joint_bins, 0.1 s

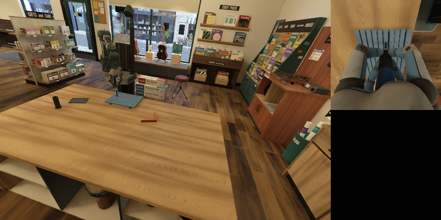R joints 0 -47 0 126 0 55 -88, 417 212 165, -1 -1 -100, -72 70 0, 25, tips 0 -23 156, 23 0 155, 0 22 156, -21 0 156. Torso joints 554. Base. Camera 1580 959 695, -84 -16 -51, -24 96 10

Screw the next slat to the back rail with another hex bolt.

128 128 128 128 128 128 128 17 128 128 128 128 128 128 128 128 128 128 128 128 128 128 128 128
